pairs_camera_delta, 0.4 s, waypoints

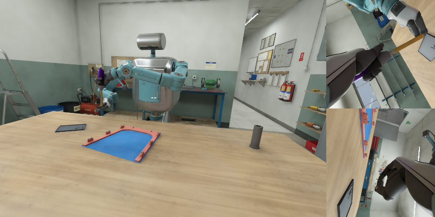R -430 24 925, -64 53 -56, 60 -12 -79, 0, tips 17 40 106, 19 53 108, 6 45 62. L -404 -139 829, -81 43 -41, 53 22 -82, 0, tips 66 -96 79, 21 -30 75, 5 -27 62. Base. Camera 353, 4 -97 -24

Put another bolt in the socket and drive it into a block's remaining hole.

R: position x=+24 y=-5 z=+6 rotation rx=+0.7 ry=-14.5 rz=+8.5 grip=+1 thumb thumb_x=+1 thumb_y=+5 thumb_z=-3 index index_x=+1 index_y=-6 index_z=-3 | L: position x=-16 y=-20 z=+52 rotation rx=-2.5 ry=+11.9 rz=+1.3 grip=+1 thumb thumb_x=-1 thumb_y=+0 thumb_z=+1 index index_x=+0 index_y=+0 index_z=-8 middle middle_x=+0 middle_y=-5 middle_z=-5
